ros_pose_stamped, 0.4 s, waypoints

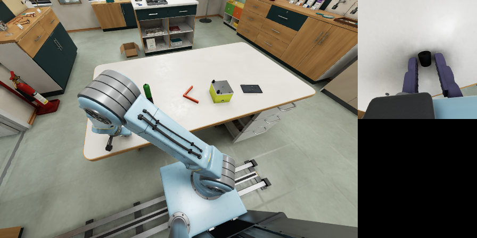R 428 381 778, 25 -6 -97, -26 -96 -1, 26. Base. Camera 9 163 1407, 55 -17 -82, -30 -95 0
pose: {position: {x: 0.4282, y: 0.3811, z: 0.7784}, orientation: {x: 0.983, y: -0.133, z: 0.128, w: 0.014}}
gripper: {position: 0.0257}
base: {forward: 0.0000, left: 0.0000, turn_left: 0.000}

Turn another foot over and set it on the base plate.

pose: {position: {x: 0.4250, y: 0.3831, z: 0.7755}, orientation: {x: 0.945, y: -0.130, z: 0.299, w: 0.037}}
